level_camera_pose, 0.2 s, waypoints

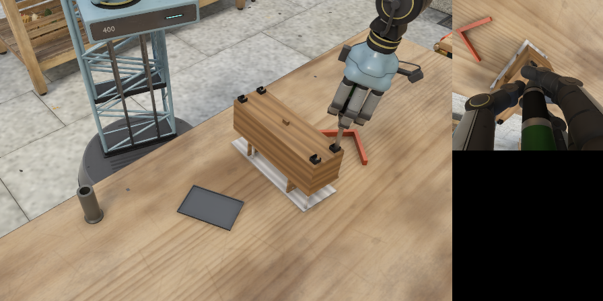R 267 610 732, -18 98 3, -32 -3 -95, 21, tips 0 -15 176, 30 -2 174, 0 30 177, -30 -4 175. Base. Camera 1638, 0 71 71, 100 0 0
R567652433482598503468497405021t500500500i500500500m500500500r500500500 B500500500

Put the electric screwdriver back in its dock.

R567652433483598504468498405006t500513494m500479494
